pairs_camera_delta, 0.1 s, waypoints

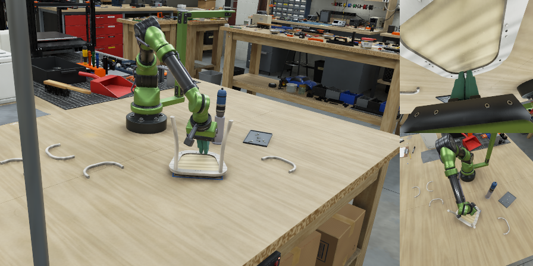R 14 55 1384, 8 66 74, -96 -15 23, 6. Camera 596, 6 -93 -36

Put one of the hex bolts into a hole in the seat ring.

position x=+0 y=+4 z=+1 rotation rx=-0.1 ry=+0.1 rz=-0.3 grip=-6
